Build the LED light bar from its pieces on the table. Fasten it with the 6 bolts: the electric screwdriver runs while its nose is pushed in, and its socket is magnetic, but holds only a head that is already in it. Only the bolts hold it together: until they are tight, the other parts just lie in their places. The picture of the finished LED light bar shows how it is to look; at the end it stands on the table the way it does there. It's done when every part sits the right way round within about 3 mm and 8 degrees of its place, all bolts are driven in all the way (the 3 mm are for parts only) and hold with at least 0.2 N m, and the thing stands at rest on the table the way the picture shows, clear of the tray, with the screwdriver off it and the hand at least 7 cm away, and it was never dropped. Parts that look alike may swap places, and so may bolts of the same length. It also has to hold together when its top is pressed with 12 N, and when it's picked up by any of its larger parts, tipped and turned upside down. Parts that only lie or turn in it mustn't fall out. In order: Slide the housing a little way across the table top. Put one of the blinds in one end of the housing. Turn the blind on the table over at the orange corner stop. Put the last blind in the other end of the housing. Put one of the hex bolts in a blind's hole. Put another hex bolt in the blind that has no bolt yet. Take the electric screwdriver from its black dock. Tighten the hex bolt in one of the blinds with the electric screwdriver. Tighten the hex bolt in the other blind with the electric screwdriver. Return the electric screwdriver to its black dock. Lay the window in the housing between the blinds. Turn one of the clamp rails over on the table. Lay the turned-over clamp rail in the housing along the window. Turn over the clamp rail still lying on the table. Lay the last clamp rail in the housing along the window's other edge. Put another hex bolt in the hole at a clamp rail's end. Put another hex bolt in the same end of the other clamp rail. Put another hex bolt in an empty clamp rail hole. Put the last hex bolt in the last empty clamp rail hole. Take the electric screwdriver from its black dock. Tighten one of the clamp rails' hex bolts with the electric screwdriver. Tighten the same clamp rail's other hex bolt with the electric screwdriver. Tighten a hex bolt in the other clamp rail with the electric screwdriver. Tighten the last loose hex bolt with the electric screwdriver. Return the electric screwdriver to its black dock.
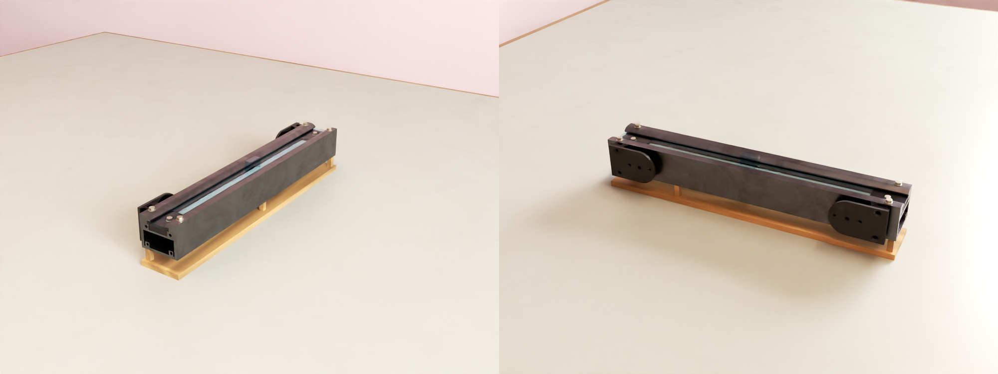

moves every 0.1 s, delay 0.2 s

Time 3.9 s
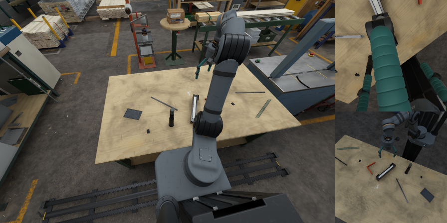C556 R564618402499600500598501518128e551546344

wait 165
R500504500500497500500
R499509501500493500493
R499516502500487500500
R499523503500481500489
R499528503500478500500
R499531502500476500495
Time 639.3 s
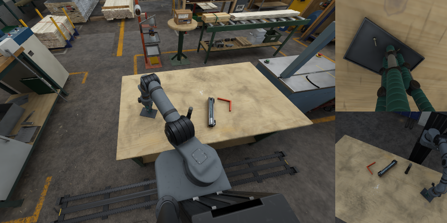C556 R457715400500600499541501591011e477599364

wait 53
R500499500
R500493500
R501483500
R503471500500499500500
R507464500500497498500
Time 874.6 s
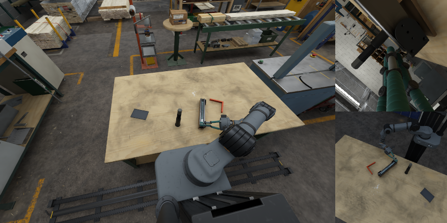C556 R568698359406528517528596495010e625621335

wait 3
R500501500
hold
R501502500
hold
R501501500
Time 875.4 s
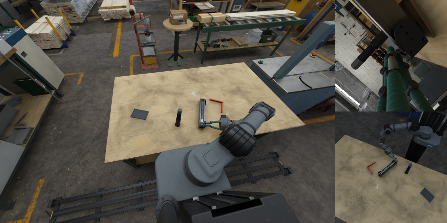C556 R568699359406528517528596495010e625622335

hold
hold
hold
hold
hold
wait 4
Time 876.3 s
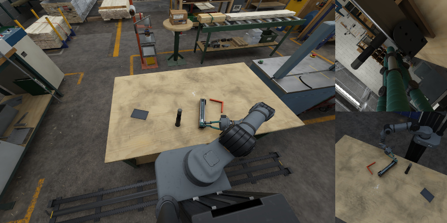C556 R568699359406528517528596496009e625622335

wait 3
R500501500500500499504
hold
R501499500
hold
hold
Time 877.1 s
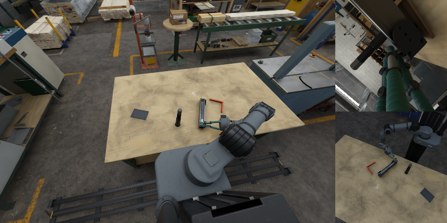C556 R568700358406529518528596496014e625622335

hold
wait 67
R502499499
R506496498
R509490498
R510481499
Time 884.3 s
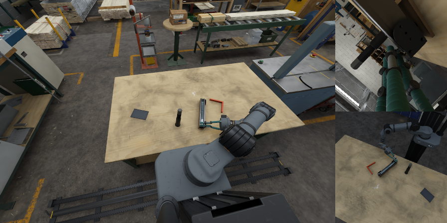C556 R569699358406529517528596496014e625621335

R508472500500500499503
R506462501501499495500
R505460504503498490508
R502465507504496484500
R500472510504494479505
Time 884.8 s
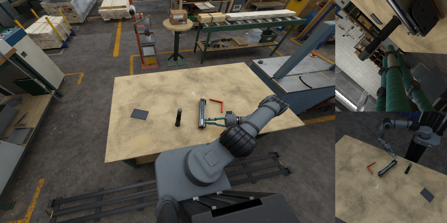C556 R574684358408534518534594497018e627607334

R500475512505494478500
R501476513505493478505
R502478513504493478500
R501478514503492478506
R499478514502491478500e452459491
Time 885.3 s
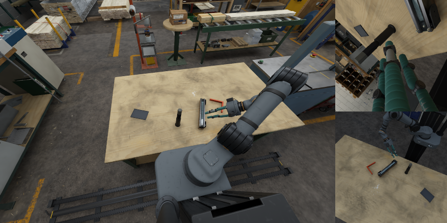C556 R575670364427567514568572509032e612570335

R499478513501491478506
R501477512501491478500
R500477512500490478504
R500476512499489478500
R500477512498490479504
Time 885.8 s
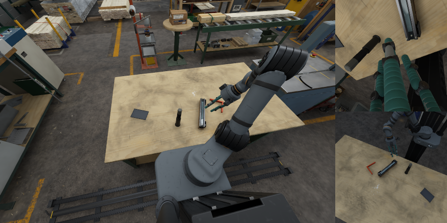C556 R575658370456589508588541523045e586548331

R501478512498490479500
R501481510498492482500
R501486507498494487500
R501493503497496493500
R501497502498498497500
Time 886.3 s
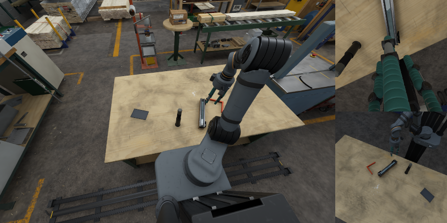C556 R575645377495600502592504540054e567541327

R501500501499500499505
hold
R500500499500500500500
R500500499500500500496
hold
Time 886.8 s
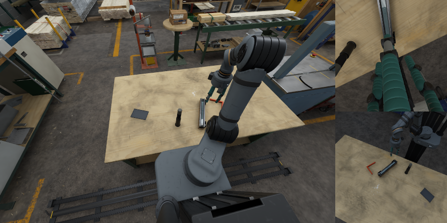C556 R575644377500600499591501542059e564541328

hold
hold
hold
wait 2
B500506500
B500517500
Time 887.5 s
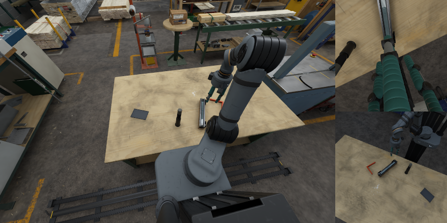C556 R575644377500600499591501542056e563541328

B500531500
R496499500 B500543500
B500553499
B500559499
B500560499
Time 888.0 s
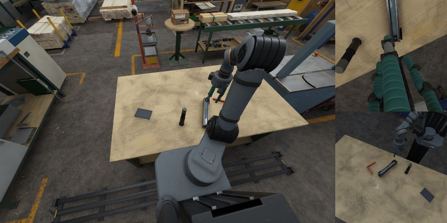C556 R575644377499600499591501542056e563541328

B499558500
B499553500
B500545500
B500534499
B500521499
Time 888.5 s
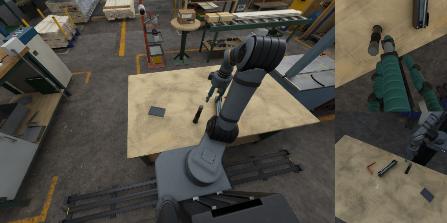C556 R575644378500600499591500542056e564541328

hold
hold
hold
hold
hold
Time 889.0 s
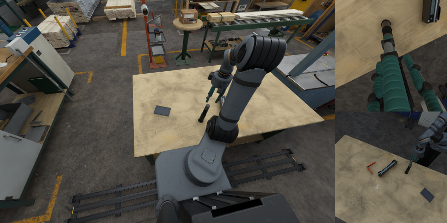C556 R575644377500600499591500542056e563541328

hold
hold
hold
hold
hold
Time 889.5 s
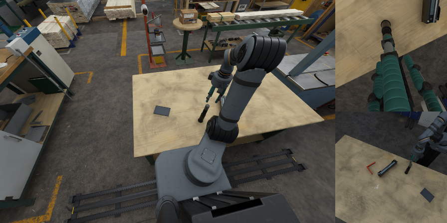C556 R575644377500600499591501542056e563541328

hold
hold
hold
R500502500
R498510500
R497517500
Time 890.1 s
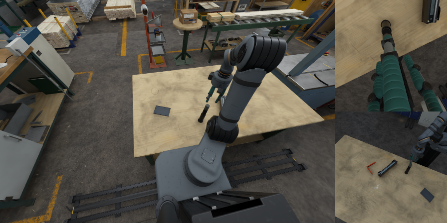C556 R575644377500600499591501542056e563541328

R496519500
R496516500
R497509500
hold
hold
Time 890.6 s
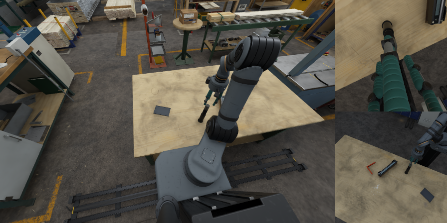C556 R573652377500600499591501542056e564542332

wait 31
R500501500
R500506499
R501514499500500500503
R501522499
R501527500
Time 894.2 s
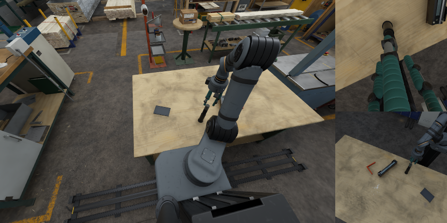C556 R573654377500600499591501542056e564543333

R502529501501500500495
R501529501
R501526500
R500520500
R500515500
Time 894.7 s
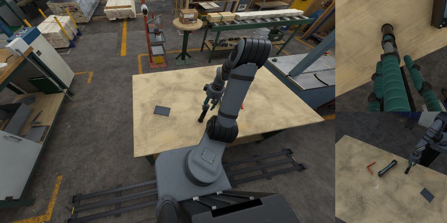C556 R574668377500600499591501542053e566548342

R500510500
R500506500
hold
hold
R500499500500500500460
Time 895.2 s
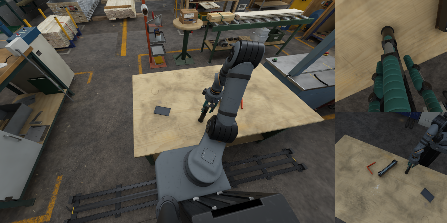C556 R574676377500600500591500542054e567552347

R500500500500500500460
R500500500500500500460
R500500500500500500460
R500500500500500500465
hold
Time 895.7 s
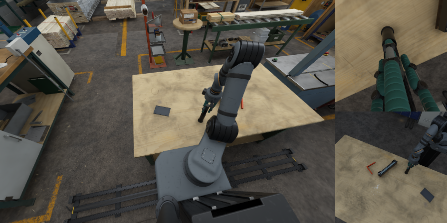C556 R574676377500600500591500542035e567552347

hold
hold
hold
hold
hold
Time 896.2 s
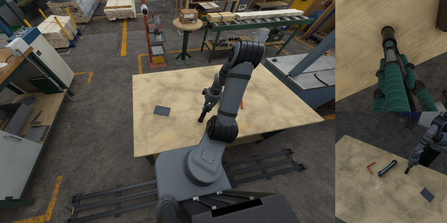C556 R574676377500600500591501542031e567552347

hold
hold
hold
hold
R500500500
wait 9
R500496500
R501489500
R500478500
R499466500
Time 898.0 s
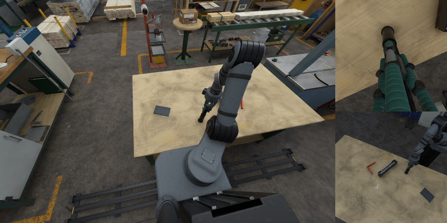C556 R574675377500600500591500542031e567551346

R499459499
R499457499
R505461499
R514469498
R527480495
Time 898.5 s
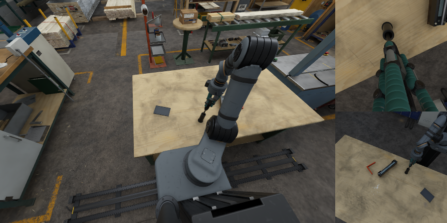C556 R574658377500600500591500542031e564543335

R540492492
R547500490
R549504490
R548505490500500500500
R544505491
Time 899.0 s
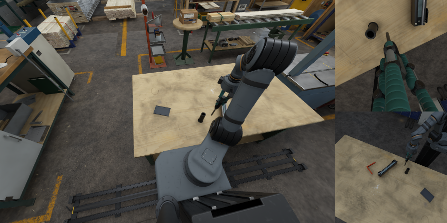C556 R593649373499600500591501542031e572542328

R536506493
R523508496
R512507498
hold
R501499500
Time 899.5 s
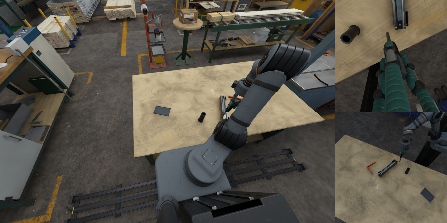C556 R611653370498600500591502542031e585547329

hold
hold
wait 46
R503500499
R511502498
R521504497501500499500
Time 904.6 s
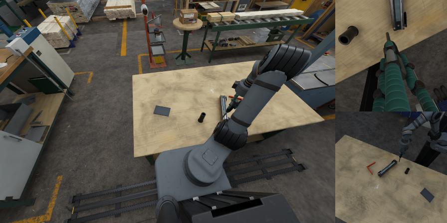C556 R612654370499600500591501542031e586547329

R532505495
R534506495501500498500
R524509497
R512509499
R503505500
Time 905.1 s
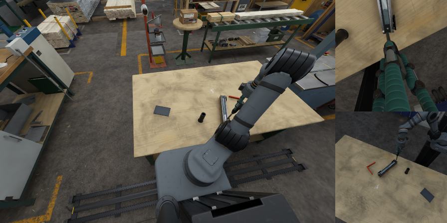C556 R624656368500600501591500542031e593550329

hold
hold
hold
hold
hold
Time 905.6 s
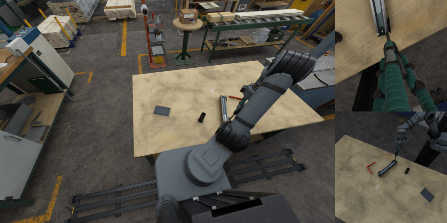C556 R628659368501600501591498542031e595552330

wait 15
R500500500
R500501499
R500502499
R500502499
R500501500
